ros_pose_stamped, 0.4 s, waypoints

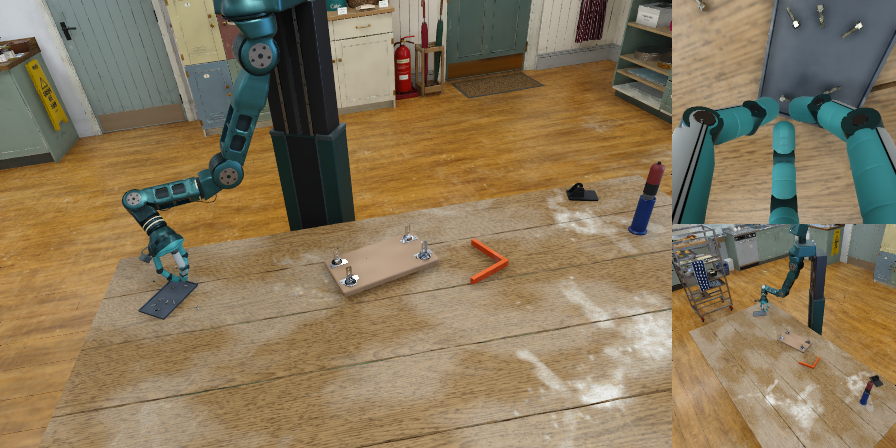R 414 -182 45, 6 20 -98, -30 -93 -21, 11, tips 0 -14 152, 12 7 152, -12 7 152. Base. Camera 1107 736 870, -72 -40 -56, -41 90 -11
pose: {position: {x: 0.4137, y: -0.1815, z: 0.0446}, orientation: {x: -0.983, y: 0.154, z: -0.016, w: 0.104}}
gripper: {position: 0.0107}
thumb: {thumb_x: 0.0000, thumb_y: -0.0138, thumb_z: 0.1522}
index: {index_x: 0.0117, index_y: 0.0068, index_z: 0.1523}
middle: {middle_x: -0.0118, middle_y: 0.0068, middle_z: 0.1521}
base: {forward: 0.0000, left: 0.0000, turn_left: 0.000}

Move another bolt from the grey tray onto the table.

pose: {position: {x: 0.4112, y: -0.1862, z: 0.0375}, orientation: {x: -0.984, y: 0.145, z: -0.015, w: 0.101}}
gripper: {position: 0.0108}
thumb: {thumb_x: 0.0000, thumb_y: -0.0140, thumb_z: 0.1520}
index: {index_x: 0.0117, index_y: 0.0067, index_z: 0.1521}
middle: {middle_x: -0.0119, middle_y: 0.0068, middle_z: 0.1519}
